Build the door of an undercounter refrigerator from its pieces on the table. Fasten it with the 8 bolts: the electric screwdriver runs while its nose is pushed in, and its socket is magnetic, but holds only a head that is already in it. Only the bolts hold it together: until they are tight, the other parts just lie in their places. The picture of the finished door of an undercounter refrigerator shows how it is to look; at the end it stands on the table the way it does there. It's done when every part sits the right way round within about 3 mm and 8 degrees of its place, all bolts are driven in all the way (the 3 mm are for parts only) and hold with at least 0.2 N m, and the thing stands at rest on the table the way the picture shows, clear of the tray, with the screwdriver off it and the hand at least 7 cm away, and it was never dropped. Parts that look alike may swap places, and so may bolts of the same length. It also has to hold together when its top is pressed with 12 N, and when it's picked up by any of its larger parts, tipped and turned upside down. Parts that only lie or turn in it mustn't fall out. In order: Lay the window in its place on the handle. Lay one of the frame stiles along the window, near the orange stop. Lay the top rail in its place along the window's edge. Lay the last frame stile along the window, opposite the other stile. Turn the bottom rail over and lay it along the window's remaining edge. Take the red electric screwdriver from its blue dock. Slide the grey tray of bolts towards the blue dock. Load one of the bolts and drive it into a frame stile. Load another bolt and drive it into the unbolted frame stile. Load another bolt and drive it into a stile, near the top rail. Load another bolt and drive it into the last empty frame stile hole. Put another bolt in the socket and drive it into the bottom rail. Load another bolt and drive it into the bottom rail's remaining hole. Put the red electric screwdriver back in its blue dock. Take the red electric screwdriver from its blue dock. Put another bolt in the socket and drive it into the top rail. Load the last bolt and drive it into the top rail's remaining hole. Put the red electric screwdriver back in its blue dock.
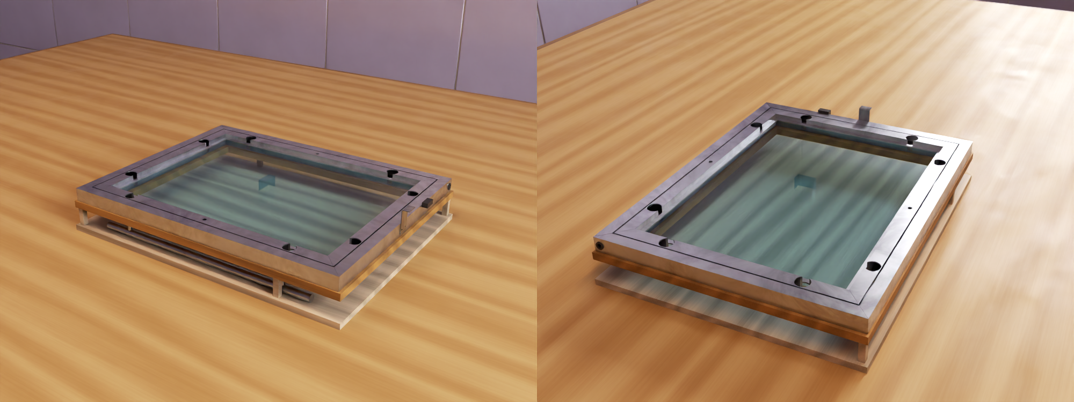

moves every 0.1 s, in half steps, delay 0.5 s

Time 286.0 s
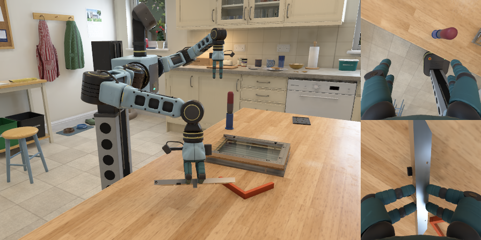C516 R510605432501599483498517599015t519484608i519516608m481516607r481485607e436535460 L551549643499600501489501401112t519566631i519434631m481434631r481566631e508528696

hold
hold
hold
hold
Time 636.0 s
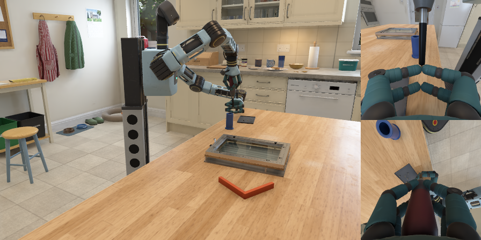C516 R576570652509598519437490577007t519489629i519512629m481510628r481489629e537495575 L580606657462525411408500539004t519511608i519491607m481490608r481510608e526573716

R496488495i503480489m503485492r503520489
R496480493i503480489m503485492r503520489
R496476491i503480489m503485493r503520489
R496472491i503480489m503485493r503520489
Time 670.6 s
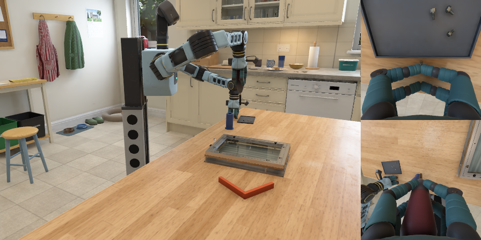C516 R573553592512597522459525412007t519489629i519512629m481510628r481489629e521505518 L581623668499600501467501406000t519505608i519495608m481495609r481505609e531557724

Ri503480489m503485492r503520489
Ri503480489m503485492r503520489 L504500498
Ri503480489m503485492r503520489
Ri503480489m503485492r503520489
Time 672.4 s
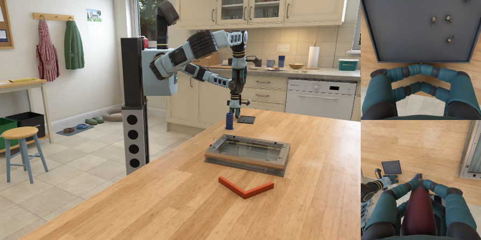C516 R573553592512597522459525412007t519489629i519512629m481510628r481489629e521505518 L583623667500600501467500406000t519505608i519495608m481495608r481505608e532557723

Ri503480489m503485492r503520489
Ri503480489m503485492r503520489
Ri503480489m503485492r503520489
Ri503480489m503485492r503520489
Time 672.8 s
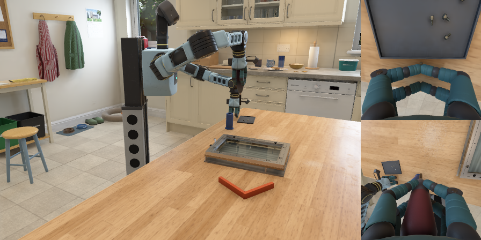C516 R573553592512597522459525412007t519489629i519512629m481510628r481489629e521505518 L582620667500600501467500406000t519505608i519495608m481495608r481505608e531557724

Ri503480489m503485492r503520489
Ri503480489m503485492r503520489
Ri503480489m503485492r503520489
Ri503480489m503485492r503520489
Ri503480489m503485492r503520489
Ri503480489m503485492r503520489
Ri503480489m503485492r503520489
Ri503480489m503485492r503520489
Ri503480489m503485492r503520489
Ri503480489m503485492r503520489
Ri503480489m503485492r503520489
Ri503480489m503485492r503520489
Ri503480489m503485492r503520489
Ri503480489m503485492r503520489
Ri503480489m503485492r503520489
Ri503480489m503485492r503520489
Ri503480489m503485492r503520489
Ri503480489m503485492r503520489
Ri503480489m503485492r503520489
Ri503480489m503485492r503520489
Ri503480489m503485492r503520489
Ri503480489m503485492r503520489
Rt498509497i503480489m503485492r503520489
Ri503480489m503485492r503520489
Ri503480489m503485492r503520489
Rt498509496i503480489m503485492r503520489
Ri503480489m503485492r503520489
Ri503480489m503485492r503520489
Ri503480489m503485492r503520489 L498498501500508500500
Ri503480489m503485492r503520489 L498498501500536500500
Ri503480489m503485492r503520489 L498498501500566500500
Ri503480489m503485492r503520489 L500498500500586500500
Ri503480489m503485492r503520489 L500498500497584499500
Ri503480489m503485492r503520489 L497494499492562497500
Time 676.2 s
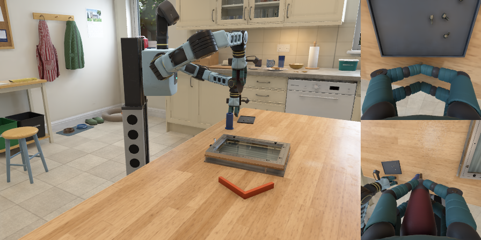C516 R573553592512597522459525412007t519489629i519512629m481510628r481489629e521505518 L582620668500600501467500406000t519505608i519495608m481495608r481505608e531556724

Ri503480489m503485492r503520489 L496492500485538496500e489490519
Ri503480489m503485492r503520489 L496486500476524496500
Ri503480489m503485492r503520489 L496484500469522495500
Ri503480489m503485492r503520489 L496482497462524496500
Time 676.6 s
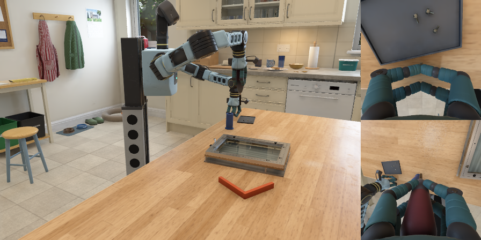C516 R573553592512597522459525412007t519489629i519512629m481510628r481489629e521505518 L582620668500600501440501420000t519505608i519495608m481495608r481505608e532556724

Ri503480489m503485492r503520489 L497480495460524495500
Ri503480489m503485492r503520489 L497480495460524495500
Ri503480489m503485492r503520489 L496482497462526494500
Ri503480489m503485492r503520489 L496484497462526494500
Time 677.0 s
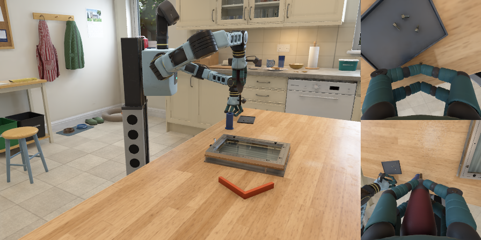C516 R573553592512597522459525412007t519489629i519512629m481510628r481489629e521505518 L582618667501600493419497442000t519505608i519495608m481495608r481505608e530554727

Ri503480489m503485492r503520489 L498484496462526494500
Ri503480489m503485492r503520489 L496484495460524495500
Ri503480489m503485492r503520489 L497484495460524495500
R496498506i503480489m503485492r503520489 L497486495462524494500
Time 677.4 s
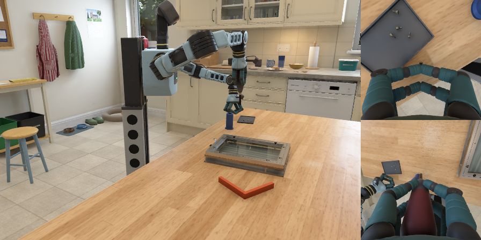C516 R573553592512597522459525412007t519489629i519512629m481510628r481489629e521505518 L582616666501596471411488456000t519505608i519495608m481495608r481505608e524554733

R498500519i503480489m503485492r503520489 L496488493462526494500
R500504540i503480489m503485492r503520489 L496488491462526494500
R499508563i503480489m503485492r503520489 L496488491460526495500
R501512589i503480489m503485492r503520489 L496488491460526495500
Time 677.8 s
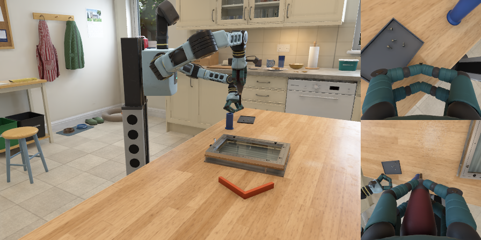C516 R573553592512597522459525412007t519489629i519512629m481510628r481489629e521505518 L582613665498587451405482473000t519505608i519495608m481495608r481505608e520555735

R502516608i503480489m503485492r503520489 L496490491462526494500
R504518618i503480489m503485492r503520489e555484589 L496490491462524494500
R504520623i503480489m503485492r503520489 L495492489462524494500
R502522626504500498500i503480489m503485492r503520489 L494492487462526494500i500513489
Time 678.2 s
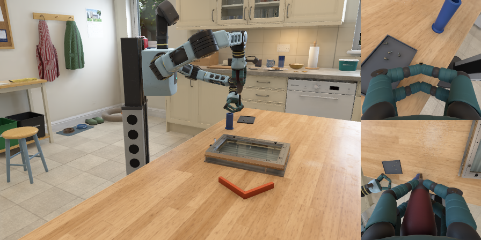C516 R573553595512597522459525412007t519489629i519512629m481510628r481489629e522505520 L582610663491574433402481492000t519505608i519496608m481495608r481505608e519558735

R500520627i503480489m503485492r503520489 L493492486462526494500
R498518623i503480489m503485492r503520489 L495494485462524494500
R499516616i503480489m503485492r503520489 L493494486464522495500
R497512599i503480489m503485492r503520489 L494496487471520496500i500513488
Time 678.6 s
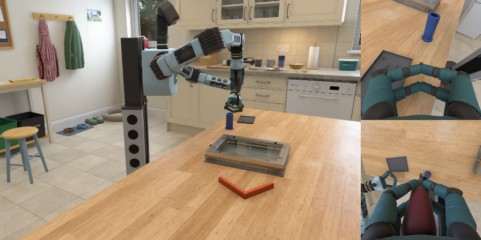C516 R574556612512597521459524412007t519489629i519512629m481510628r481489629e531502532 L581608661482557420402485511000t519505608i519496608m481495608r481505608e520562732

R497510575i503480489m503485492r503520489e509504573 L494496492479516497500
R496504546i503480489m503485492r503520489 L496496493e521500474
R498500523i503480489m503485492r503520489 L497498495495504498500
Ri503480489m503485492r503520489
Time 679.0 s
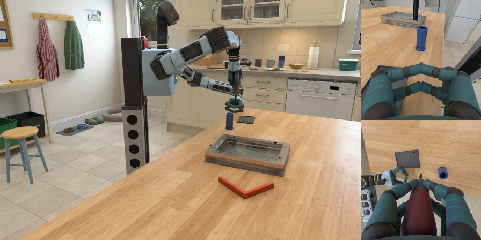C516 R575560633512597522459525412007t519489629i519512629m481510628r481489629e539502550 L580607659471538412404493529000t519505608i519496608m481495608r481505608e523567725

R498498501i503480489m503485492r503520489
Ri503480489m503485492r503520489 L497498499
Ri503480489m503485492r503520489
Ri503480489m503485492r503520489
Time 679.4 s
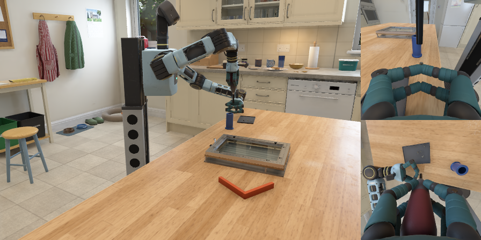C516 R575563648512597522459525412007t519489629i519512629m481510628r481489629e541503564 L580606657463525411408499538000t519505608i519496608m481495608r481505608e527569718

Ri503480489m503485492r503520489
Rt498510495i503480489m503485492r503520489
Ri503480489m503485492r503520489
Ri503480489m503485492r503520489
Ri503480489m503485493r503520490
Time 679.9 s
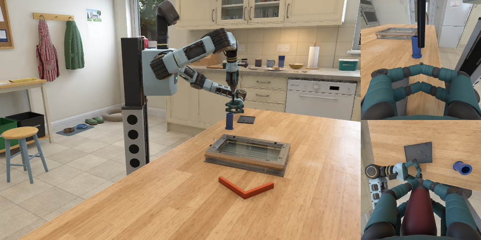C516 R575563650512597523459526412007t519489629i519512629m481510628r481489629e541502565 L580606657462525411408500539000t519505608i519496608m481495608r481505608e528569718

Ri503480489m503485493r503520490
Ri503480489m503485492r503520489
Ri503480489m503485492r503520489
Ri503480489m503485492r503520489
Ri503480489m503485492r503520489
Ri503480489m503485492r503520489
Ri503480489m503485492r503520489
Ri503480489m503485492r503520489
Ri503480489m503485492r503520489
Ri503480489m503485492r503520489
Ri503480489m503485492r503520489
Ri503480489m503485492r503520489
Ri503480489m503485492r503520489
Ri503480489m503485492r503520489
Ri503480489m503485492r503520489
Ri503480489m503485492r503520489
Ri503480489m503485492r503520489
Ri503480489m503485492r503520489
Ri503480489m503485492r503520489
Ri503480489m503485492r503520489
Ri503480489m503485492r503520489
Ri503480489m503485492r503520489
R497504499i503480489m503485492r503520489
R499512503i503480489m503485492r503520489
R500520504i503480489m503485492r503520489
R500524504i503480489m503485492r503520489
R500520504i503480489m503485492r503520489
R499514503i503480489m503485492r503520489
R498508501i503480489m503485492r503520489
R497504499500502500500i503480489m503485492r503520489
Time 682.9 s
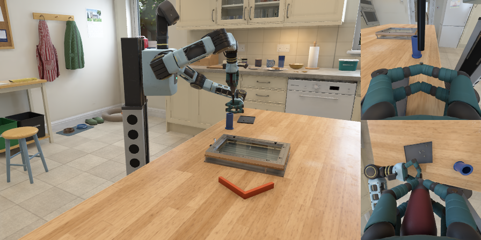C516 R575565650512597523460526412007t519489629i519512629m481510628r481489629e541503565 L580606657462525411408500539000t519505608i519496608m481495608r481505608e528569718

R496502497503522505500i503480489m503485492r503520489
R496500495505546511500i503480489m503485492r503520489
R494498496507564514500i503480489m503485492r503520489
R494496501507572514500i503480489m503485492r503520489 L496496497
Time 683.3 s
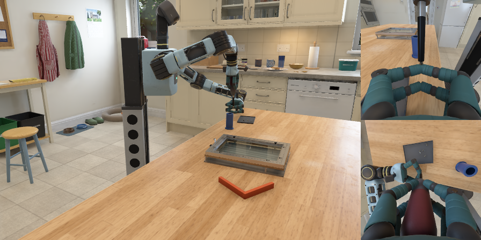C516 R575568651512597523460526412007t519489629i519512629m481510628r481489629e542505566 L580606657462525411408500539000t519505608i519496608m481495608r481505608e528569718

R494496505507572514500i503480490m503485493r503520490
R498494505506572517500i503480490m503485493r503520490 L497496499
R501496502508574516500i503480489m503485492r503520489
R504494498508574516500i503480489m503485492r503520490
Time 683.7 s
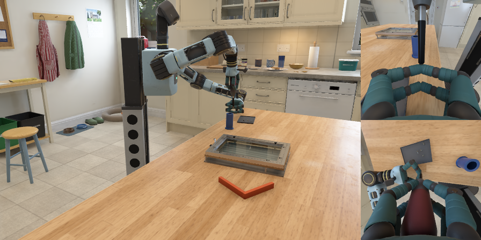C516 R575569651512597523445525420007t519489629i519512629m481510628r481489629e542505567 L580606657462525411408500539000t519505608i519496608m481495608r481505608e528569718

R502494495508574516500i503480489m503485492r503519490 Lt500491493
R499496494508574516500i503480489m503485492r503519489
R497496495508574516500i503480489m503485492r503520489 Lt500492494i500512490m500513489r500487489
R494496496508574516500i503480489m503485492r503520489 Lt500492493i500512489r500487488
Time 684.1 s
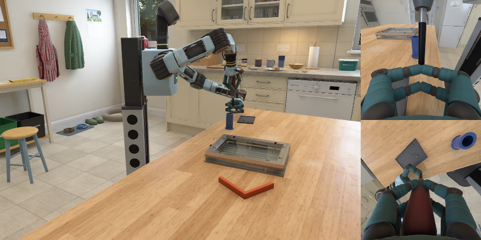C516 R575569652512597521415521452007t519489629i519512629m481510629r481489629e541503569 L580606657462525411408500539000t519505608i519496608m481495608r481505608e527569718

R495496498508574516500i503480490m503485493r503519490e489484514 Li500513488m500514488r500486488
R496496500506574517500i503480490m503485493r503519490 Lt500491493
R496496502506574517500i503480489m503485492r503519489 Lm500514487r500486487
R498496501506572517500i503480489m503485492r503520489
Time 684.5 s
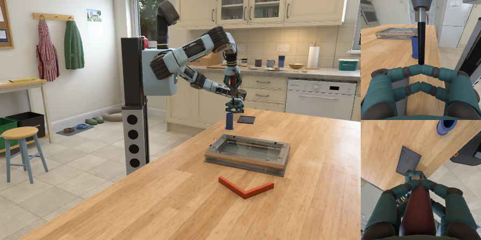C516 R576569652512597520401513494007t519489629i519512629m481510628r481489629e540501570 L580606657462525411408500539000t519504608i519496608m481495608r481505608e528569718

R499496498508572516500i503480489m503485492r503520489
R499498498507570514500i503480490m503485493r503519490
R497498499505552511500i503480490m503485493r503519490 Lt500492493
R497498499i503480490m503485493r503519490
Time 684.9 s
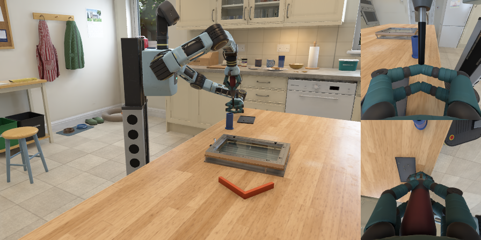C516 R576569652511597519407503538007t519489629i519512629m481510628r481489629e539498572 L580606657462525411408500539000t519504608i519496608m481495608r481505608e527569718

Ri503480489m503485492r503519489
Ri503480489m503485492r503519489
Ri503480489m503485492r503519490
Ri503480489m503485492r503519490
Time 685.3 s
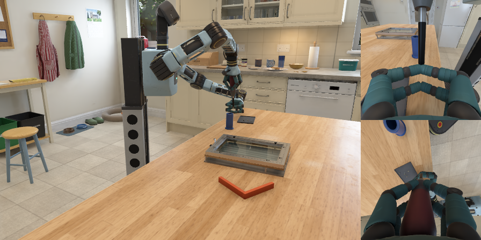C516 R576569652510598519432492572007t519489629i519512629m481510628r481489629e537496574 L580606657462525411408500539000t519504608i519496608m481495608r481505608e527569718

Ri503480489m503485492r503519490
Ri503480489m503485492r503519490
Ri503480489m503485492r503519490
Ri503480489m503485492r503519490
Ri503480489m503485492r503519490
Ri503480489m503485492r503519490
Ri502480489m503485492r503519490
Ri502480489m503485492r503519490
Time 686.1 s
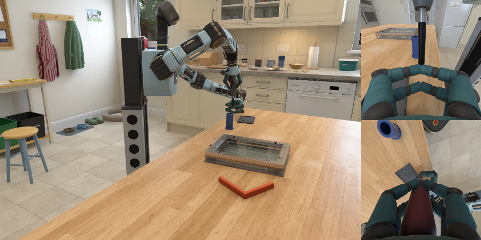C516 R576569652509598519437491577007t519489629i519512629m481510628r481489629e537496574 L580606657462525411408500539000t519504608i519496608m481495608r481505608e527569718

Ri502480489m503485492r503519490
Ri502480489m503485492r503519490
Ri502480489m503485492r503519490
Ri502480489m503485492r503519490
Ri502480489m503485492r503519490
Ri502480489m503485492r503519490
Ri502480489m503485492r503519490
Ri502480489m503485492r503519490
Ri502480489m503485492r503519490 Lm500513488r500487488
Ri502480489m503485492r503519490 Lt500499497i500505494m500506494r500494494
Ri502480489m503485492r503519490 Lt500508500i500494499m500495499r500505499
Ri502480489m503485492r503519490 Lt500512502i500488501m500489501r500511501
Ri502480489m503485492r503519490 Lt500511502
Ri502480489m503485492r502519490 Li500491502
Ri502480489m503485492r502519490
Ri502480489m503485492r502519490 Li500499500
Ri502480489m503485492r502519490
R496494497i502480489m503485492r502519490
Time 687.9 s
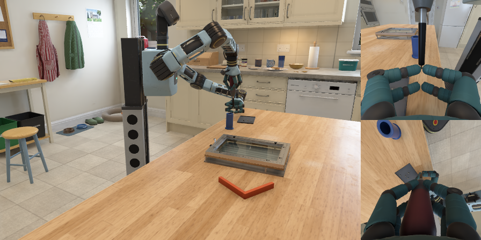C516 R576569652509598519437491577007t519489629i519512629m481510628r481489629e537496574 L580606657462525411408500539006t519512608i519490608m481489608r481511608e527569718

R496488497i502480489m503485492r502519490
R496482495t499510495i502480489m502485492r502519490
R496476493i502480489m502485492r502519490
R496474491i502480489m502485492r502519490
R496476491i502480489m502486493r502519490
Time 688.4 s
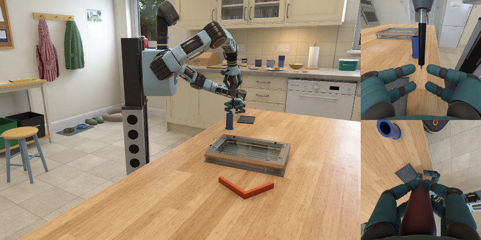C516 R576569652509598519437491577007t519489629i519512629m481510628r481489629e537496574 L580606657462525411408500539016t519516609i519484609m481484609r481516609e527569718

R495482494i502480489m503486493r502519490
Ri502480489m503486493r502519490
Ri502480489m503486493r502519490
Ri502480489m503486493r503519490
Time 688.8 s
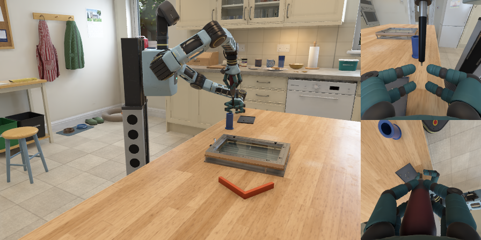C516 R576567652509598519437491577007t519489629i519512629m481510628r481489629e537495574 L580606657462525411408500539016t519516609i519484609m481484609r481516609e527569718

Ri502480489m503486493r503519490
Ri502480489m503486493r503519490
Ri502480489m503486493r503519490
Ri502480489m503486493r503519490
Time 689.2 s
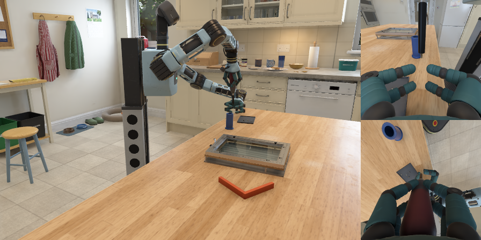C516 R576565651509598519437491577007t519489629i519512629m481510628r481489629e536494573 L580606657462525411408500539016t519516609i519484609m481484609r481516609e527569718

Ri502480489m503486493r503519490
Ri502480489m503486493r503519490
Ri503480489m503486493r503519490
Ri503480489m503486493r503519490
Rt498510496i503480489m503486493r503519490
Ri503480489m503486493r503519490
Ri503480489m503486493r503519490
Ri503480489m503486492r503519490
Ri503480489m503486492r503519490
Ri503480489m503486493r503519490
Ri503480489m503486493r503519490
Ri503480489m503486493r503519490
Ri503480489m503486493r503519490
Ri503480489m503486493r503519490
Ri503480489m503486493r503519490
Ri503480489m503486493r503519490
Ri503480489m503486493r503519490
Ri503480489m503486493r503519490
Ri503480489m503486493r503519490
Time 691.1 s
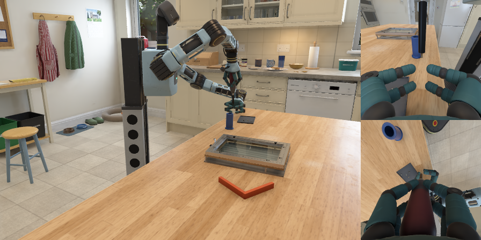C516 R576565651509598519437491577007t519489629i519512629m481510628r481489629e536494573 L580606657462525411408500539016t519516609i519484609m481484609r481516609e527569718

Ri503480489m503486493r503519490
Ri503480489m503486493r503519490
Ri503480489m503486493r503519490
Ri503480489m503486493r503519490
Ri503480489m503486493r503519490
R498490496i503480489m503486493r503519490
R499486489500498500500i503480489m503486493r503519490 L500496504
R504488471498494501500i503480489m503486493r503519490 L510486520503502496500
R508496449497488499500i503480489m503486493r503519490 L521482525508508485500i500501500m500501499r500499499
R515504421496482500500i503480489m503486493r503519490 L534486515518516464500t500497499i500505498m500505497r500495497
R521508401494478501500i503480489m503486493r503519490 L543498492530528443500t500494496i500509494m500510494r500490494
R523506384493474499500i503480489m503486493r503519490 L555508471541538420500t500492494i500512491m500513491r500487491e548448470
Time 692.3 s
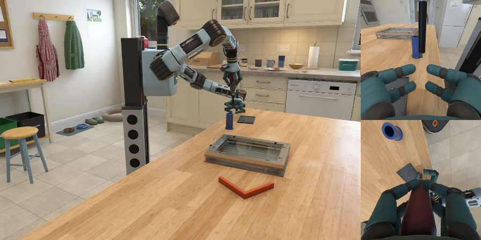C516 R576564651509598519437491577007t519489629i519512629m481510628r481489629e536494573 L580606657462525411408500539016t519516609i519484609m481484609r481516609e527569718

R524506377493472499500i503480489m503486493r503519490 L564514458552550406500t500493495i500510493m500511493r500489493
R527508373491470500500i503480489m503486493r503519490 L569514450556562401500t500495498i500507497m500507497r500493497
R527510373491470500500i503480489m503486493r503519490 L572514447562570403500t500502504i500493507m500494506r500506506
R529510372491468500500i503480489m503486493r503519490 L572514447566580412500i500492507
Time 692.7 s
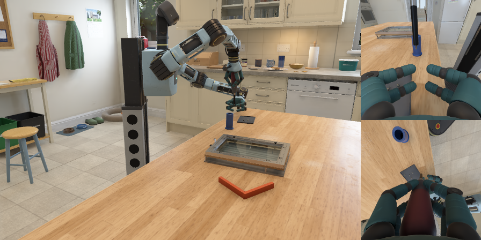C516 R577564644508598518433492573007t519489629i519512629m481510628r481489629e536494567 L583604661461532413410506543015t519516609i519485609m481485609r481515609e530566717

R529510372491470500500i503480489m503486493r503519490 L570516448567580423500
R526510371491470500500i503480489m503486493r503519490 L563516451564576435500i500496503
R524512372491470500500i503480489m503486493r503519490 L550518460554562447500
R525512374490470498500i503480489m503486493r503519490 L532526473536542465500
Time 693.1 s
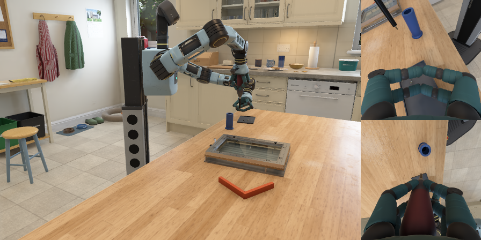C516 R582565624506599516422495562007t519489629i519512629m481510628r481489629e536495552 L593607655466570438435530570000t519509605i519496602m481494603r481506603e538558711

R526512376490470498500i503480489m503486493r503519490e482520453 L514530487521524479500
R526510376490470498500i503480489m503486493r503519490 L505522496
R526510376489468501500i503480489m503486493r503519490
R526506376491468500500i503480489m503486493r503519490
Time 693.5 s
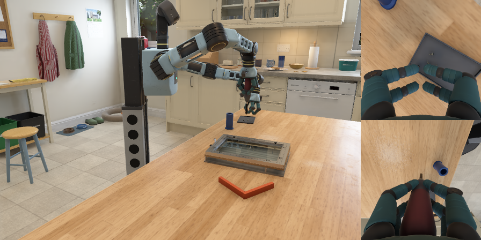C516 R587567602504599512412497547007t519489629i519512629m481510628r481489629e533499539 L606611647487597481488517598007t519512609i519489608m481489609r481511609e546550696

R526506376491470500500i503480489m503486493r503519490 L496500500
R525508374490470498500i503480489m503486493r503519490
R524510377490470498500i503480489m503486493r503519490
R524508377490470498500i503480489m503486493r503519490
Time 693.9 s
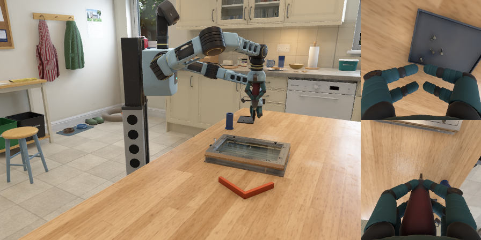C516 R592570580502600508405500530007t519489629i519512629m481510628r481489629e530503529 L610616644501600499509501600007t519512609i519488609m481488609r481512609e548549689

R523506384490472498500i503480489m503486493r503519490e498516492
R521502401490476498500t498511495i503480489m503486493r503519490 Le503494492
R515500426493482499500i503480489m503486493r503519490
R508498454496488500500i503480489m503486493r503519490
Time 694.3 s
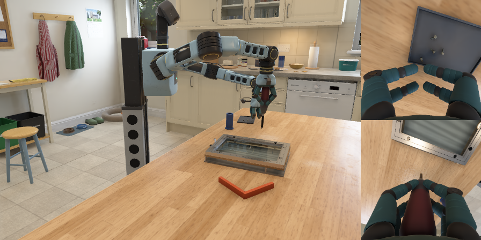C516 R597572559501600504401501512007t519489629i519512629m481510628r481489629e527507523 L610616643502600499509501600007t519512609i519488609m481488609r481512609e548550689

R504498476497494499500i503480489m503486493r503519490e504516500
R500498491i503480489m503486493r503519490
Ri503480489m503486493r503519490
Ri503480489m503486493r503519490
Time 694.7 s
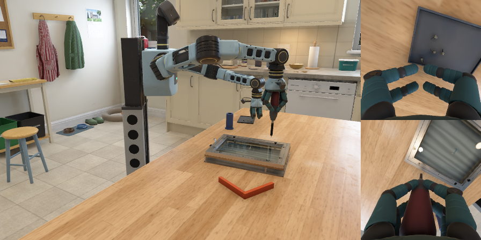C516 R601574539501600500400501496007t519489629i519512629m481510628r481489629e525510520 L610616643502600499509501600007t519512609i519488609m481488609r481512609e548550689

Ri503480489m503486493r503519490
Ri503480489m503486493r503519490
Ri503480489m503486493r503519490
Ri503480489m503486493r503519490
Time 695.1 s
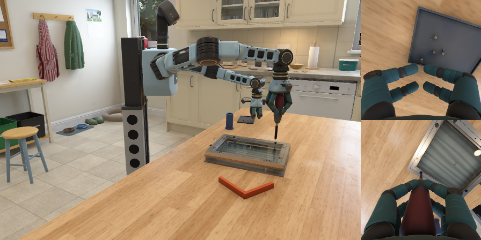C516 R603574532502600498400501490006t519489629i519512629m481510628r481489629e526512520 L610616643502600499509501600007t519512609i519488609m481488609r481512609e548549689

Ri503480489m503486493r503519490
Ri503480489m503486493r503519490
Ri503480489m503486493r503519490
Ri503480489m503486494r503519491
Ri503480489m503486494r503519491
Ri503480489m503486493r503519490
Ri503480489m503486493r503519490
Ri503480489m503486493r503519490
Ri503480489m503486493r503519490
Ri503480489m503486493r503519490
Ri503480489m503486493r503519490
Ri503480489m503486493r503519490
Ri503480489m503486493r503519490
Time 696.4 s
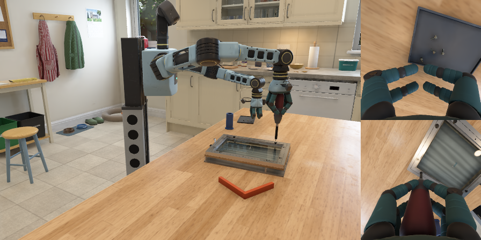C516 R603575532502600498400502490007t519489629i519512629m481510628r481489629e525512519 L610616643502600499509501600007t519512609i519488609m481488609r481512609e548549689

Ri503480489m503486493r503519490
Ri503480489m503486493r503519490
Ri503480489m503486493r503519490
Ri503480489m503486493r503519490
Ri503480489m503486493r503519490
Ri503480489m503486493r503519490
Ri503480489m503486493r503519490
Ri503480489m503486493r503519490
Ri503480489m503486493r503519490
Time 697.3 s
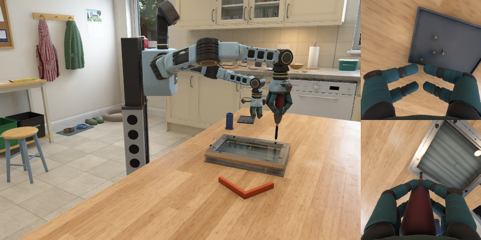C516 R603575532502600498400502490007t519489629i519512629m481510628r481489629e525512519 L610616643502600499509501600007t519512609i519488609m481488609r481512609e548549689

Ri503480489m503486493r503519490
R496500502i503480489m503486493r503519490
R497506504i503480489m503486493r503519490
R497514504i503480489m503486493r503519490
R497516504i503480489m503486493r503519490
R497514504i503480489m503486493r503519490
R496510502i503480489m503486493r503519490
R496506502i503480489m503486493r503519490
R496504502i503480489m503486493r503519490
R497502504i503480489m503486493r503519490
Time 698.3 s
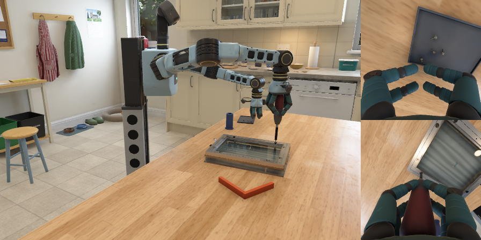C516 R603576532502600498400501490007t519489629i519512629m481510628r481489629e526513519 L610616643502600499509501600007t519512609i519488609m481488609r481512609e548549689

R497502504i503480489m503486493r503519490
R496502502i503480489m503486493r503519490
Ri503480489m503486493r503519490
Ri503480489m503486493r503519490
